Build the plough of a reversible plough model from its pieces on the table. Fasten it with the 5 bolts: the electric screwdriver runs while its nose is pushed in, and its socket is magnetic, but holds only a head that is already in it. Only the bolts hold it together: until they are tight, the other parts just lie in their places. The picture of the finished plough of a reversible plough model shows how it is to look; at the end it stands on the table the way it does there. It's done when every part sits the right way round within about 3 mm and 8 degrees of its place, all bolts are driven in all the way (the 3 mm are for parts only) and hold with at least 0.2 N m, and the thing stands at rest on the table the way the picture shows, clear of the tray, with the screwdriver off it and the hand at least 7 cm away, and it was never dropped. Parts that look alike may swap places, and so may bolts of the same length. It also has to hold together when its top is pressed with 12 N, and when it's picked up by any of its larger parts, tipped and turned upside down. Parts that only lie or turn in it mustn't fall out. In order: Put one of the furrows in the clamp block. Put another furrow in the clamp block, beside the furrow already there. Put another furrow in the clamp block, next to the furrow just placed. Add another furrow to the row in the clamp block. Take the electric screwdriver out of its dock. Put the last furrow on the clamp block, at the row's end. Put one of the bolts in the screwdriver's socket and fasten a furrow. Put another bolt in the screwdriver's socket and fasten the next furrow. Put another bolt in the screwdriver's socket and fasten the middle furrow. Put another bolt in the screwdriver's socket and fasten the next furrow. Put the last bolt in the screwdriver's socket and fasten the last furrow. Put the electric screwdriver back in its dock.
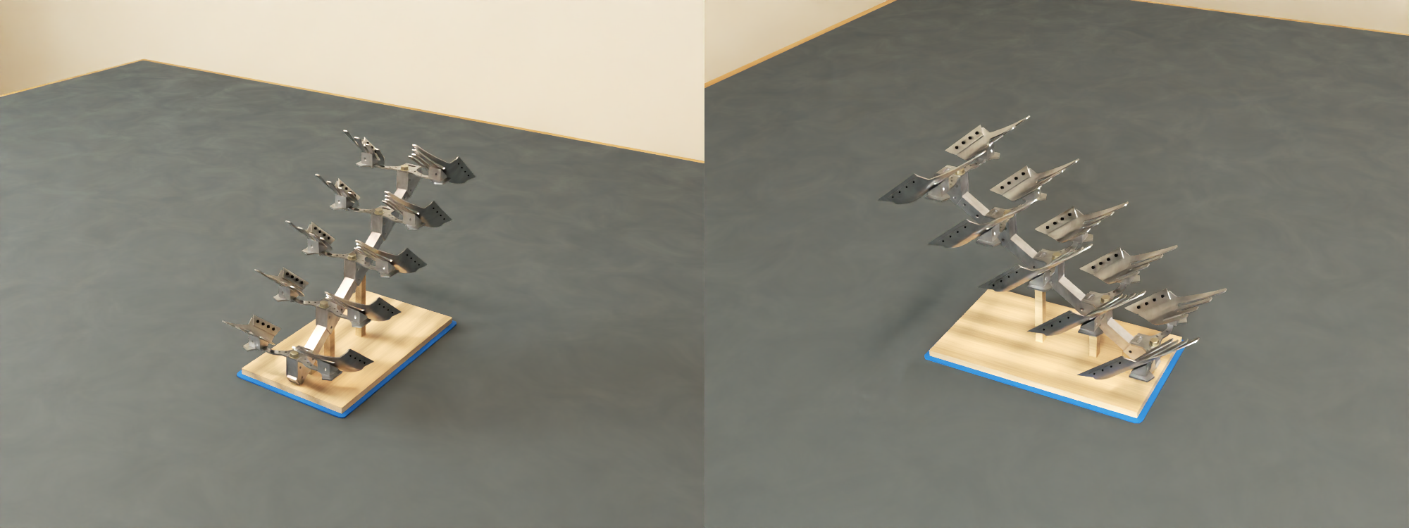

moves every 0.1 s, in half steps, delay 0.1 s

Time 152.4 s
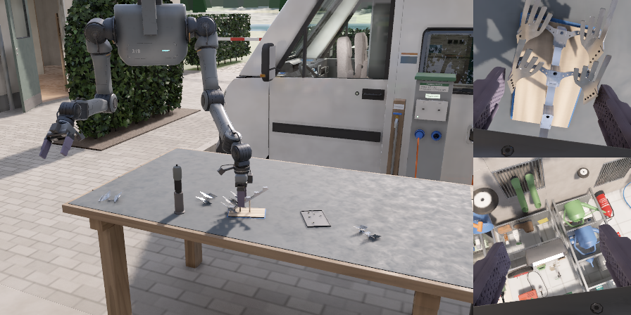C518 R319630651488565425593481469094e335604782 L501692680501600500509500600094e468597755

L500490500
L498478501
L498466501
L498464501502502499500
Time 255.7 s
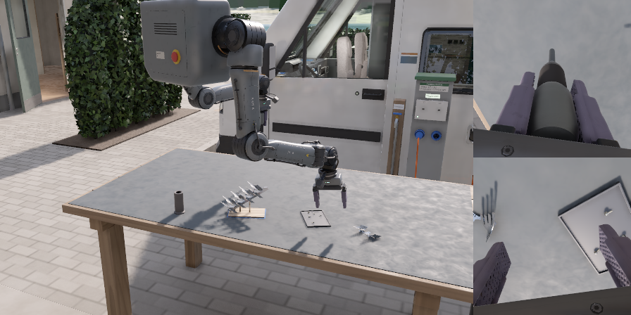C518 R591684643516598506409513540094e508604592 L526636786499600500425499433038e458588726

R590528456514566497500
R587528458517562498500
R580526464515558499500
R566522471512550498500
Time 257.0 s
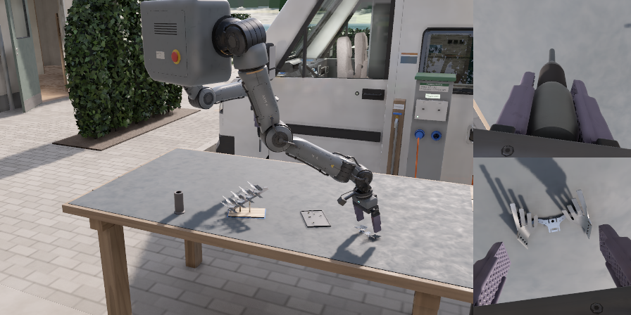C518 R622696629524597509464500593094e531600608 L526636786499600500425499433038e458588726

hold
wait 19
R500502500
R501506502
R502512504
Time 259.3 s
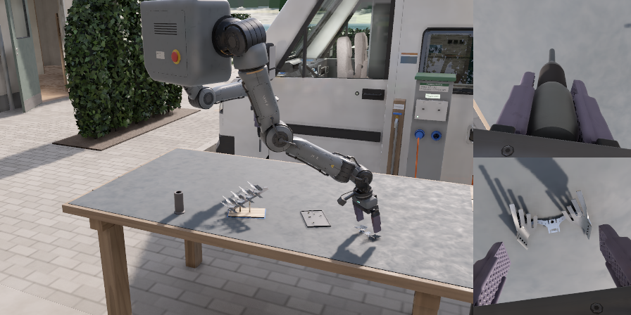C518 R622696629524597509464500593094e531600608 L526636786499600500425499433038e458588726

R506518506
R508522507
R509526504
R506524503
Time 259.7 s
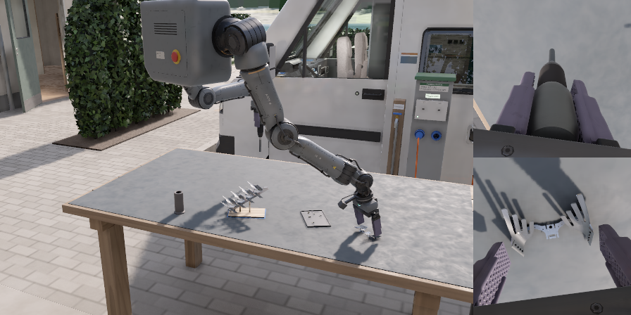C518 R624702631524597509464500593094e537598610 L526636786499600500425499433038e458588726

R504516503
R502508504
hold
hold
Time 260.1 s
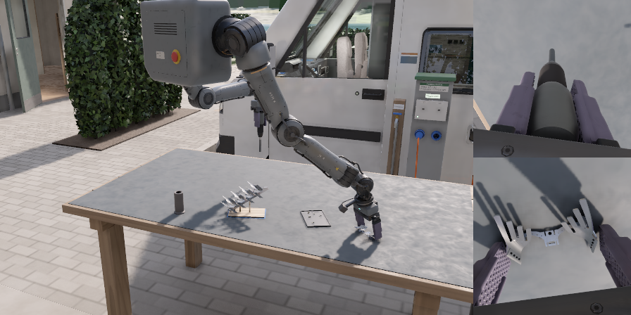C518 R624704631524597509464501593094e541596610 L526636786499600500425499433038e458588726

R500500500500500500460
R500502500500500500460
R500500500500500500460
hold
R498500501500500500460
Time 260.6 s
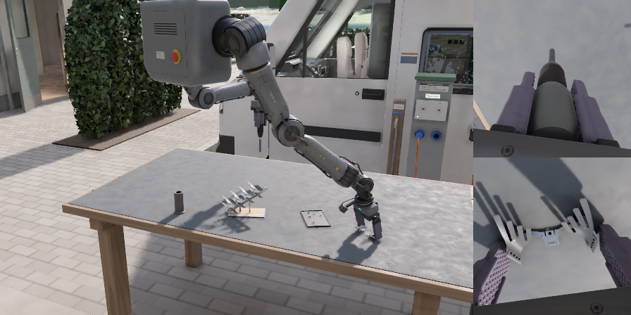C518 R625704631525597509464501593085e540596610 L526636786499600500425499433038e458588726

R498502501500500500490
R498502501500498500490
R498502501500498500490
hold
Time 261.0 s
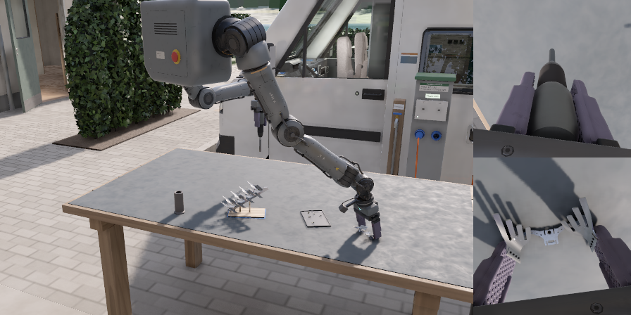C518 R624704631525596509463500593083e540596610 L526636786499600500425499433038e458588726

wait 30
R500500500
R498492501
R499480503
R501468502
R498464501
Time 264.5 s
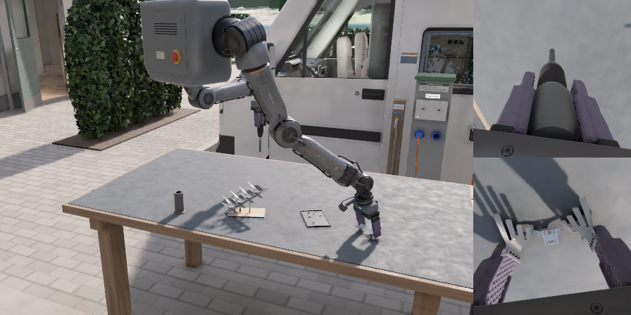C518 R624701631524597509463501593083e536598609 L526636786499600500425499433038e458588726

R494472501501502502500
R488482507
R476484515499504503500
R459484522500506504500
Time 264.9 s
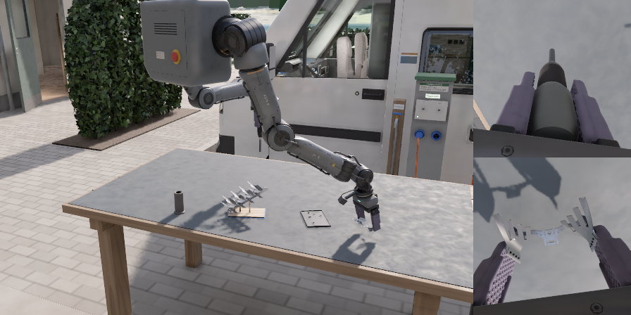C518 R622695632524597509464500593083e529600609 L526636786499600500425499433038e458588726

R442478531500508504500
R427470537500510504500
R418462542499512507500
R414458544500512509500
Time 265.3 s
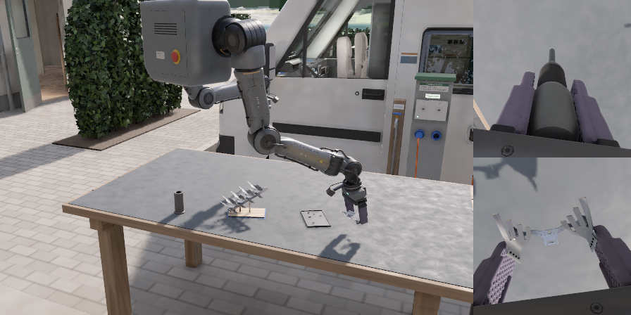C518 R608689639521598508471499596083e513604610 L526636786499600500425499433038e458588726

R414458544500512509500
R414462544499512507500
R414462546499514507500
R413462549498514510500
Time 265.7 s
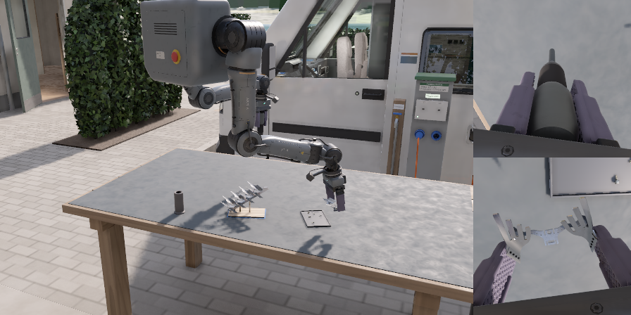C518 R591681647516598506479497598083e502604608 L526636786499600499425499433038e458588726

R412464547498512510500
R411464545498512508500
R411466545499512507500
R413472544499512507500
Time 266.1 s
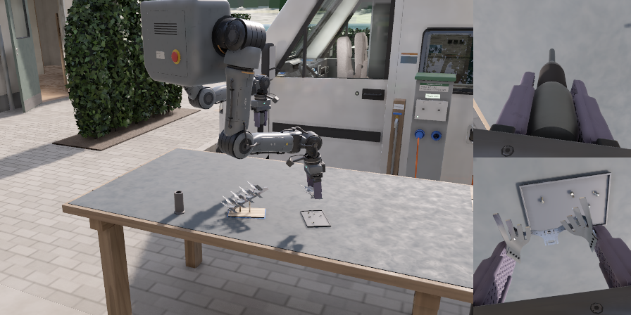C518 R569671658510599504490497599083e497604599 L526636786499600500425499433038e458588726

R411476545498512508500
R411478545498512508500
R413484544498512508500
R414492544498512508500
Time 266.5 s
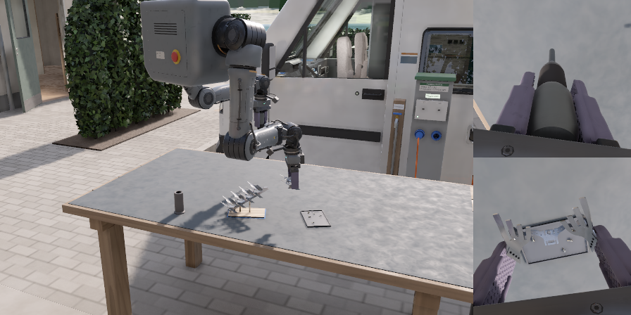C518 R549666668505600502500498600083e503604593 L526636786499600500425499433038e458588726

R422498541497512506500
R429502538498510505500
R445508529500508504500
R460520519500506504500
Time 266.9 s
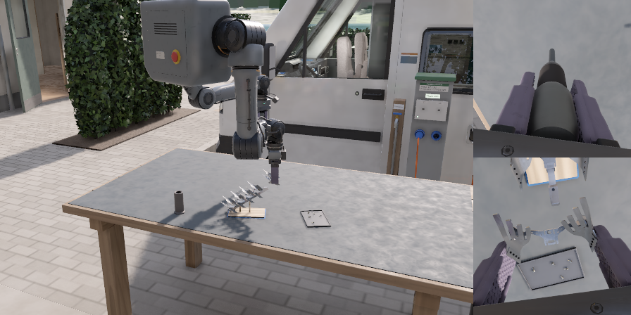C518 R532666676501600500509500600083e505604597 L526636786499600500425499433038e458588726

R478526510
R490528503
R497522499
R500514500
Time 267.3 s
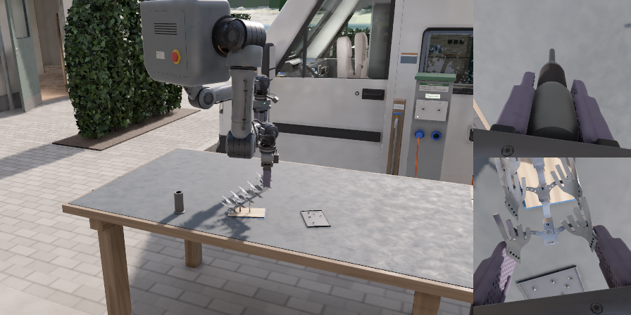C518 R527672678499600499510501599083e499604600 L526636786499600500425499433038e458588726

hold
hold
hold
hold
hold
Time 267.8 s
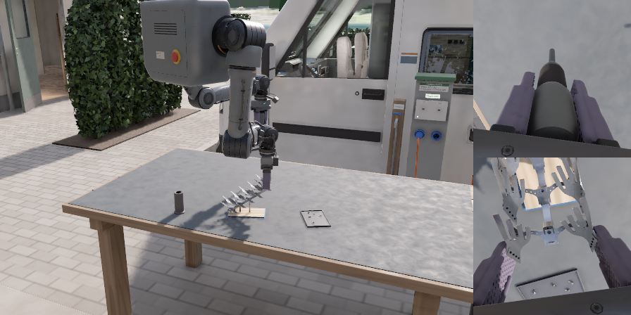C518 R527673678499600500510500599083e498604600 L526636786499600500425499433038e458588726

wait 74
R503502501498500496500
R503506501498500492500
R503506501500500491500e508500502
R503506501500500491500
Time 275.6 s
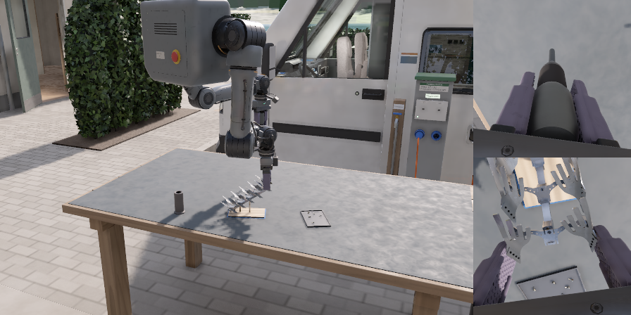C518 R528674678504600499510501599083e500604600 L526636786499600500425499433038e458588726

R502506504499500489500
R504504503499500489500
R503502501
R500504500
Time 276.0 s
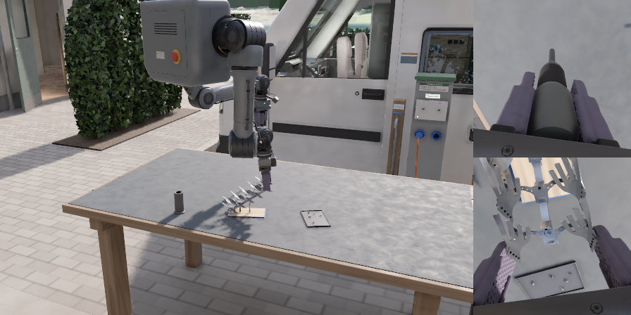C518 R528674678510599498510501599083e503604600 L526636786499600500425499433038e458588726

R502504499
R501504497
R500506496
R501506493
R500506491
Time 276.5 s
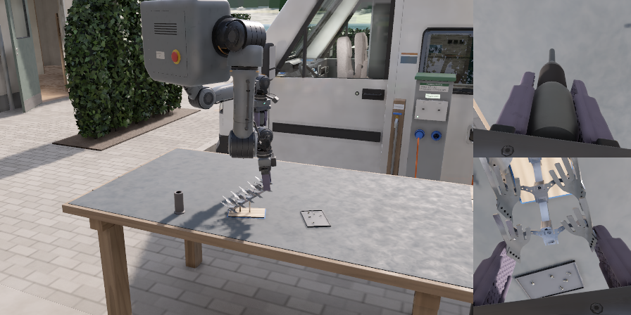C518 R528674678510599499510500599083e502604599 L526636786499600500425499433038e458588726

R499506489
hold
R499504494
R498504496499500503500
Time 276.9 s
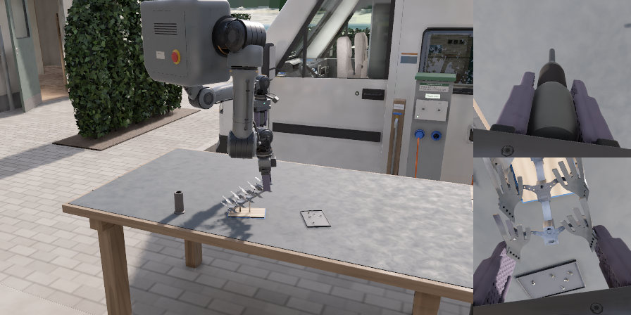C518 R528675678511599499510500599083e502604599 L526636786499600500425499433038e458588726

R499504498
R496504502498500505500
R496504502498500505500
R494504501500500504500
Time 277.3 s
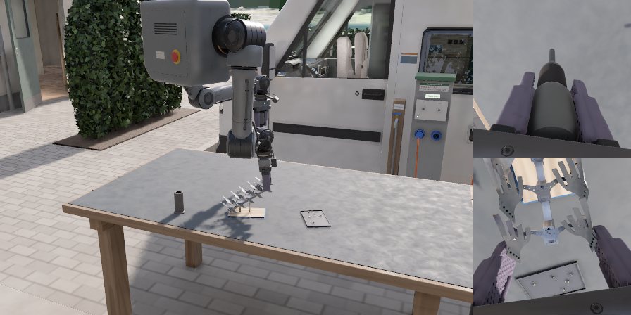C518 R528675678508600499511501599083e501604599 L526636786499600500425499433038e458588726

R495504498500500504500
R493504499
R493504499500500504500
R495504498501500506500
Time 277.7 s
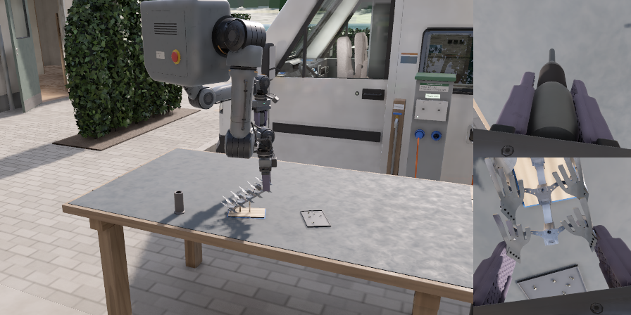C518 R527675678506600498511501599083e499604600 L526636786499600500425499433038e458588726

R496504500501500506500
R496506502501500506500
R500506504501500506500
R503504501
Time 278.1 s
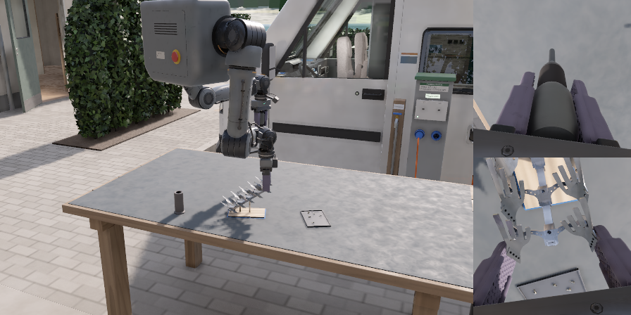C518 R527675678501600499511501599083e496604601 L526636786499600500425499433038e458588726

R504504500500500500500
R504504498
R502504499
hold
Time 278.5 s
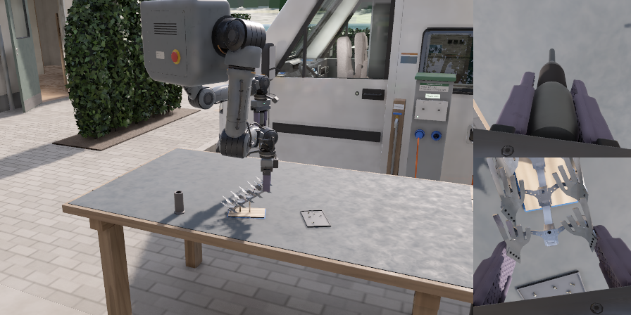C518 R528675678500600499511501599083e496604601 L526636786499600500425499433038e458588726

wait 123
R500504500500500500514
hold
hold
hold
hold
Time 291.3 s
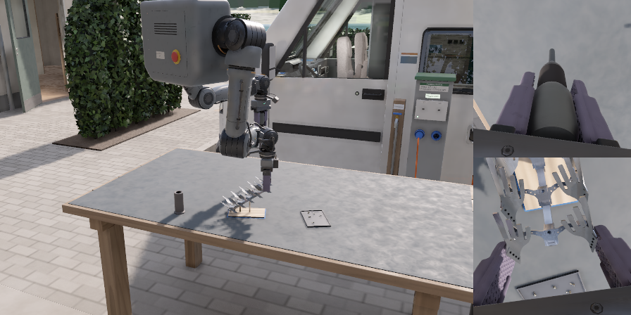C518 R528676678500600499511501599094e496604601 L526636786499600500425499433037e458588726

hold
R502496499
R502488499
R500478500
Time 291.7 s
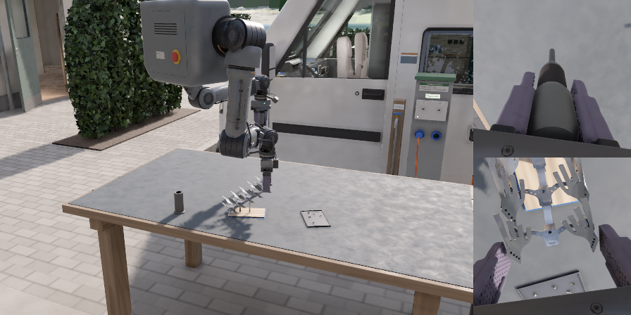C518 R528674677500600499511501599094e496604600 L526636786499600500425499433037e458588726

R499466503
R501464502
R506474499499502498500
R512486496498504496500
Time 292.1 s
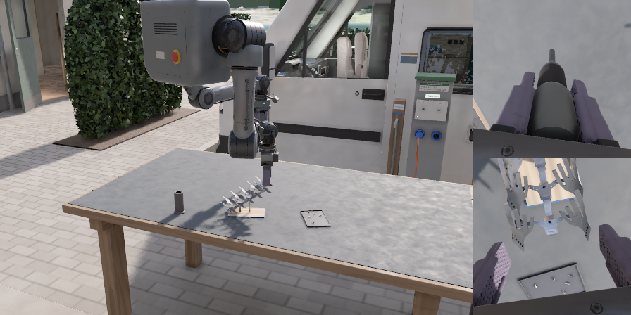C518 R528668677501600499511501599094e505604598 L526636786499600500425499433037e458588726

R527494495497506495500
R544502493495510491500
R560510489493516488500
R571516485494522489500
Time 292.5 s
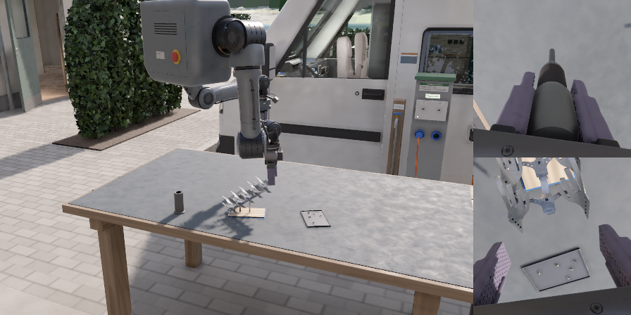C518 R537668676507600496519503598094e512604598 L526636786499600500425499433037e458588726

R582524483498526492500
R584532483501528497500
R581538482504526503500
R575536483506524508500
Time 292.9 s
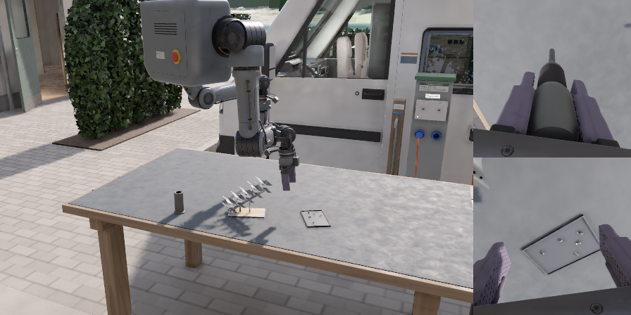C518 R555675672508599494539503592094e506604606 L526636786499600500425499433037e458588726

R560530486508520511500
R546520489507514510500
R529512491506508506500
R518506495505504504500
